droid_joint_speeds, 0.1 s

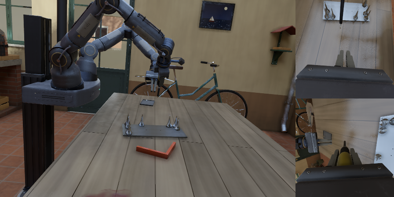R joints -2 40 -1 84 23 57 -21, 539 -83 241, 0 62 -79, 17 -77 -61, 35. L joints 25 49 30 94 -10 42 98, 507 103 152, 1 -58 -81, -100 -6 4, 8. Torso joints 548. Base. Camera 482 -1251 415, 0 97 -23, 100 2 9

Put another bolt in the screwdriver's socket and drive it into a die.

[-0.45, 0.24, -0.43, -0.83, -0.71, 0.52, 0.59, 1.00, 0.05, -0.32, -0.42, 0.04, 0.08, 0.19, 0.44, 0.92, 0.000, 0.000, 0.000, 0.00]
